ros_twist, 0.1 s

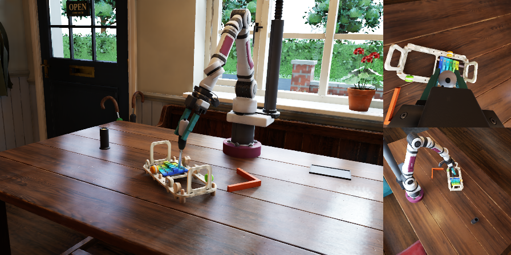R 412 -76 165, 33 -31 -89, -44 -89 15, 35. Camera 1375 488 471, -85 -46 -24, -49 87 3

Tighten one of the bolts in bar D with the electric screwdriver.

twist: {linear: {x: 0.031, y: 0.047, z: -0.010}, angular: {x: -0.36, y: 0.21, z: 0.01}}
gripper: {position: 0.001}
